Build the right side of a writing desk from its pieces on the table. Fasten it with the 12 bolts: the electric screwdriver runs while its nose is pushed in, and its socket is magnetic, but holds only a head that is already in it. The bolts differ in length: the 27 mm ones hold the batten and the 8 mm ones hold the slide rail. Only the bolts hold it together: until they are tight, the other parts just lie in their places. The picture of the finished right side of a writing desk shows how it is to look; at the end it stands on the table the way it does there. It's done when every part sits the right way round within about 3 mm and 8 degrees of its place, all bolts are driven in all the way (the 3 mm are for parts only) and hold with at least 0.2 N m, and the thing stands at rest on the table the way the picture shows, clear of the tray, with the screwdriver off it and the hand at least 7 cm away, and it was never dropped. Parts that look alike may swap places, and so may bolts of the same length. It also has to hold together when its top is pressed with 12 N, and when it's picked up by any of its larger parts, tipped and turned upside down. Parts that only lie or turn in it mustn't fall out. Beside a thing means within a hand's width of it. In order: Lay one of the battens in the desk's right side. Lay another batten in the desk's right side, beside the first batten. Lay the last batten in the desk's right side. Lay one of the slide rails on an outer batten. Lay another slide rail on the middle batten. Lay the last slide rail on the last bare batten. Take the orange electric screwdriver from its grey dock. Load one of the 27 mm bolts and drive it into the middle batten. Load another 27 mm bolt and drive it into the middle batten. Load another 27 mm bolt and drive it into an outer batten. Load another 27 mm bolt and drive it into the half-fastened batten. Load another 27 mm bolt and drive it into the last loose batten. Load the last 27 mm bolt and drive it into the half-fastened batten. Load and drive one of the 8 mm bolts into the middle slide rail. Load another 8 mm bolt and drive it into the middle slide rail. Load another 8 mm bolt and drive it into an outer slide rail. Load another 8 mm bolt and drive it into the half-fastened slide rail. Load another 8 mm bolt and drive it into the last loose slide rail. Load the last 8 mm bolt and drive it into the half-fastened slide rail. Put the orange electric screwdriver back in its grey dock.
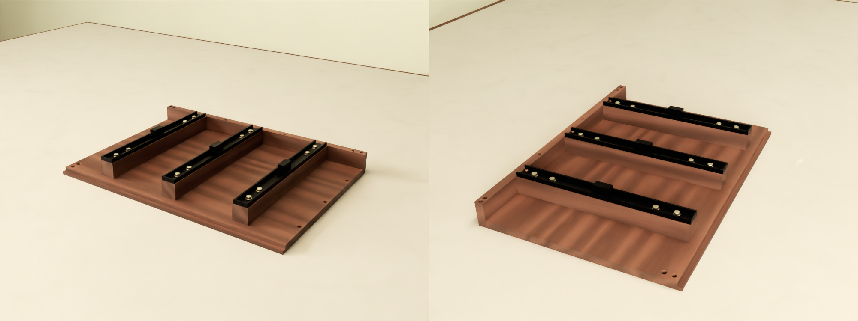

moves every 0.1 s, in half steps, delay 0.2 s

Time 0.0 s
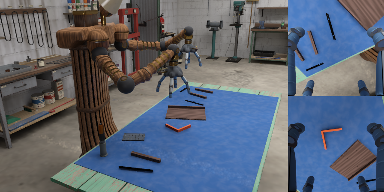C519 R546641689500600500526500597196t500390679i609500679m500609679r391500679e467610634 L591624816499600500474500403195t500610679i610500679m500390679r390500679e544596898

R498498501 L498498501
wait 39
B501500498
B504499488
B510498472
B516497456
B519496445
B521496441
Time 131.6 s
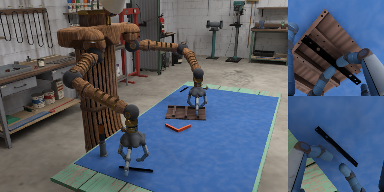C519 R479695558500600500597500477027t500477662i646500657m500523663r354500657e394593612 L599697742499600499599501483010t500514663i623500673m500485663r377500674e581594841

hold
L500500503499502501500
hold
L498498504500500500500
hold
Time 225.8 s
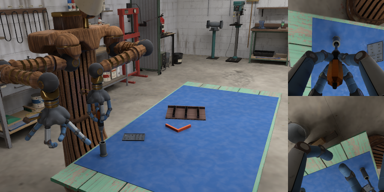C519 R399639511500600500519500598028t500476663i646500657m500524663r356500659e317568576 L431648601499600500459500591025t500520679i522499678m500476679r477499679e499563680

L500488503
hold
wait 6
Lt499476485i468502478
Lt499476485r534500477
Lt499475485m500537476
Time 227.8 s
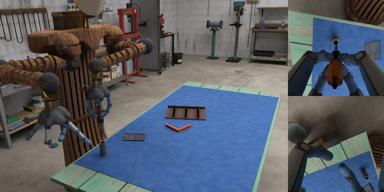C519 R399640511500600500519500598024t500479663i646500657m500522663r356500659e317568576 L432644601500600500460500592025t500520679i522500678m500476679r477499679e499561680

R530520568500520500500t500512491i493500506m500482486r504500503 L556496557490522507500t499476485e575504561
R538522579500522500500t500515490i492500506m500480485r508500506 L564492569488526508500t499476485m499536476e586500579
R540524588500526500500t500509494i492500506m500487491r508500506 L569492578487528509500t499476485
R540524594501528499500t500506497i492500506m500491495r508500506 L572494581486530508500t499476485e589512606
R539524592501526499500t500505498i492500505m500492496r508500505e509512495 L573496579486530508500t499476485m500536477e582512612
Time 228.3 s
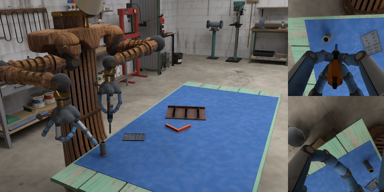C519 R406644526500600499535501594000t500491657i640500663m500506654r361500664e315569578 L444644614494599492476507597025t500520679i522500678m500476679r477499679e519559696

R540524588501526499500t500505498i492500505m500493496r508500505 L572494578484530506500t499476485
R542524587503526500500t500504498i492500505m500494497r508500505 L571494576484530506500t499476485e566524622
R543526588503526500500t500496505i500500501m500507507r501500501e528514480 L568498579486530505500t499476485
R545524590500526500500t500496504i518500487m500507506r484500489 L568496579484528504500t499476486
R546528594500526500500i516500489 L566496581481528503500t499476486
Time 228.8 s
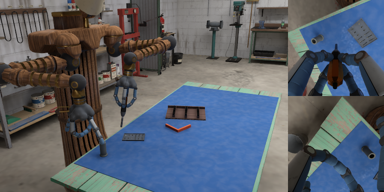C519 R418652551500600499558501581000t500491659i628500671m500506657r373500672e317573576 L464643635483596479504522597024t500520679i522500678m499476679r477500679e542564730

R546532594501526499500i512500491e545526475 L566498581481528503500t499476485
R546532588501526499500i505500495r493500494 L571494576482528501500t499476486r535500477e517544642
R545532584503528500500r495500496 L569494575482528501500t499476486
R543530582501528499500 L568496576479526501500t499476486e494546641
R540530585500526500500 L568504579479526501500t499476486
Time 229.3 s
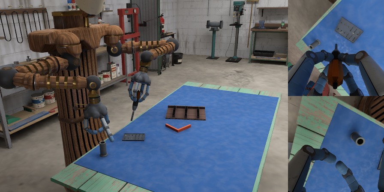C519 R431661575500600499577501564006t500487663i644500660m500512662r357500661e327577570 L483642656473591468529539587025t500521679i522500678m500476679r477500679e552574770

R542524589500526500500r498500498e576532473 L570500579477526499500t499476486e470558636
R543524591500526500500 L575496578477526499500t499476486m499536477
R540526591501526499500 L575498581478526496500t499476485
R539526586501526499500 L572498581478524496500t499476485e448560605
R537526588500526500500e595544485 L570494579478524496500t499476486
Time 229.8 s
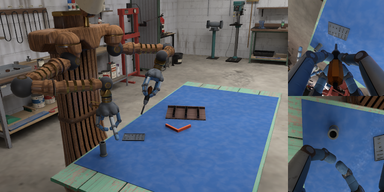C519 R443669599500600499591501541006t500487663i646500657m500513663r356500659e347587562 L502642677464583457549556566025t500521679i522500678m500476679r477500679e545589810

R539530592501526501500 L572494578475524496500t499476486
R539530592501526499500 L573498579475524496500t499476486e445558564
R539528592501528499500 L575500578476522495500t499476486
R537526591500528500500 L572500578475522493500t499476486e453550538
R538526585500526500500 L569500575475522493500t499476486
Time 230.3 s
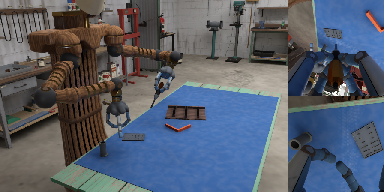C519 R456678626500600500599500513006t500487663i646500657m500513663r356500659e373601560 L525641701455571446565567535024t500521679i521500678m500476679r477500679e529606836

R532528573501522499500 L562498565478518493500t499476486e474534516
R526532558501516499500e564542522 L552498553482514495500t499475486
R514534530501508499500 L537498540486510497500t499475486
R502528509 L522498526490508498500t499475485
R496516498 L505498512t498475485
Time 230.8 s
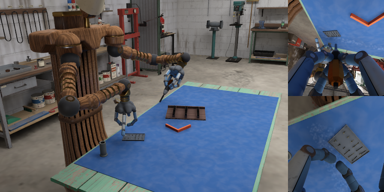C519 R465686646499600500600501492006t500487663i646500657m500513663r356500660e399616566 L543641719450561439573568508025t500521680i521500678m500477679r477500679e518618844

Lt498475485
Lt498475485
Lt498475485
Lt498475485
Lt498475485
Lt498475485i469500479
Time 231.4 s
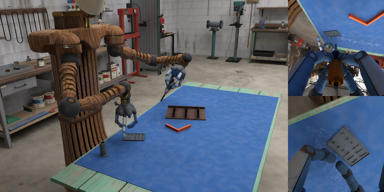C519 R465690647500600500600500492006t500487663i646500657m500513663r356500660e399619566 L544641721448560439573568505024t500521680i521500678m500477679r477500679e516620844

Lt498475485
Lt498475485r535500476
Lt498475485
Lt498475485
Lt498475485
Lt498475485
Lt498475485
Lt498475485
Lt498475485
Lt498475485
Lt498475485
Lt498475485
Lt498475485
Lt498475485
Lt498475485
Lt498475485
Lt498475485
Lt498475485
Lt498475485i469500480
Lt498475485r536500476
Lt498475485
Lt498475485
Lt498475485
Lt498475485
Lt498475485
Lt498475485m498535478
Lt498475485
Lt498475485
Lt498475485
Lt498475485i470500480
Lt498475485
Lt498475484r536500475
Lt498475484
Lt498475485
Lt498475485
Lt498475485i470501480
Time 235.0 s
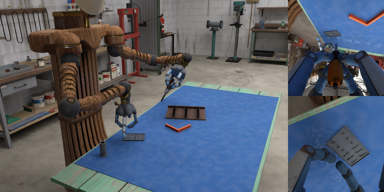C519 R465690647500600500600500492006t500487663i646500657m500513663r356500660e399619566 L544641721448560439573568505024t500520679i521500678m500476679r477499679e517620844

Lt498475485
Lt498475485
Lt498475485
Lt498475485
Lt498475485
Lt498475485
Lt498475485
Lt498475485
Lt498475485
Lt498475485
Lt498475485
Lt498475485
Lt498475485
Lt498475485
Lt498475485
Lt498475485
Lt498475485
Lt498475485
Lt498475485
Lt498475485i470501481
Lt498475485
Lt498475485
Lt498475485
Lt498475485
Lt498475485
Lt498475485
Lt498475485
Lt498475485
Lt498475485
Lt498475485m499536477
R509504498 Lt498475485
R521514494500498500500 Lt498475485i471501481r537500474
R537524490500494500500 Lt498475485
R552532485499492499500 Lt498475485
R550528486499492499500 Lt498475485
R537520490500494497500 L497496500t498475485
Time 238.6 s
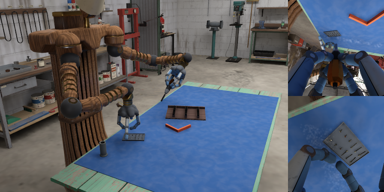C519 R469692646499600500600501493006t500487663i646500657m500513663r356500660e402619567 L544641721448560439573568505024t500520679i522500678m500476679r478499679e517620844

R519512497500496497500 Lt498475485i470500481
R503504497 Lt498475485m498536477r537501474
Re504494499 Lt498476485
R497498500 Lt498476485r536501475
Lt498475485
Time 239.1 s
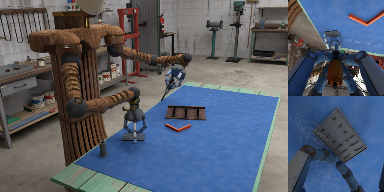C519 R479698643500600500600500499006t500487663i646500657m500513663r356500660e406621569 L544641721448560439573568505024t500520679i522500678m500476679r478499679e517620844

Lt498475485i471500481
Lt498475485
Lt498475485r537501474
Lt498475485m498536477
Lt498475485
Lt498475485r536501475
Lt498475485
Lt498476485
Lt498476485
Lt498475485
Lt498475485
Lt498475485
Lt498476485
Lt498476485
Lt498475485
Lt498475486m497536477
Lt498475485
Lt497475485
